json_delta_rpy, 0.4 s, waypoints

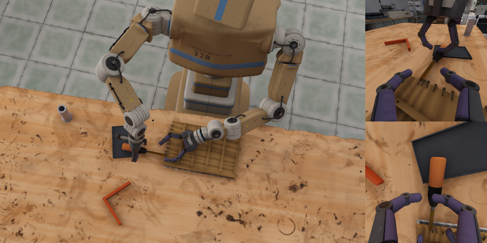R 498 -269 37, 13 -1 -99, -99 4 -13, 18, tips 0 -16 130, 0 18 131. L 475 -157 48, 42 -84 -36, -89 -45 0, 60, tips 0 39 146, 0 -38 147. Base. Camera 995 -35 1742, -37 -4 -93, -16 99 2

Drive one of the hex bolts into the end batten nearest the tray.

{"right": {"position": {"x": 1.1, "y": 0.0, "z": -11.7}, "rotation": {"roll": -0.2, "pitch": -0.6, "yaw": -0.2}, "grip": 0.22, "thumb": {"thumb_x": 0.0, "thumb_y": -0.6, "thumb_z": 0.2}, "index": {"index_x": 0.0, "index_y": 9.3, "index_z": 9.9}}, "left": {"position": {"x": 0.5, "y": -0.2, "z": -0.4}, "thumb": {"thumb_x": 0.0, "thumb_y": 0.2, "thumb_z": -0.2}, "index": {"index_x": 0.0, "index_y": 0.0, "index_z": 0.7}}, "base": {"forward": 0.1, "left": 0.1, "turn_left": 0.0}}
